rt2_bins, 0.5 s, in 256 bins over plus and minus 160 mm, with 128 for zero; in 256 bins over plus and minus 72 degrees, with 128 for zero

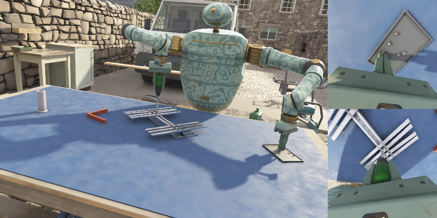R 445 -199 183, 1 1 -100, 41 -91 -1, 34. L 492 423 16, 0 0 -100, 81 -58 0, 2. Base. Camera 1591 231 457, -90 -31 -31, -35 93 9

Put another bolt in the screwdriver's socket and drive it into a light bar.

0 128 130 127 127 128 128 198 128 128 128 128 128 128 255 128 128 128
